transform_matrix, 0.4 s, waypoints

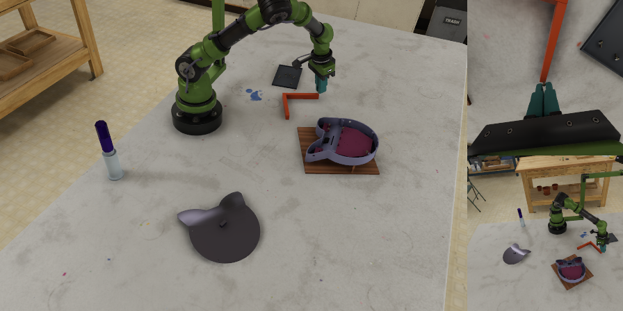R 332 314 41, 13 15 -98, -76 65 0, 6. Camera 542 -841 811, -31 64 -70, 90 44 1
matrix: -0.639 -0.759 0.127 0.332 -0.745 0.651 0.147 0.314 -0.194 -0.001 -0.981 0.041; gripper: 0.006

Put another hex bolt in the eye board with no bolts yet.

matrix: -0.639 -0.759 0.126 0.332 -0.744 0.652 0.147 0.314 -0.194 0.000 -0.981 0.051; gripper: 0.003
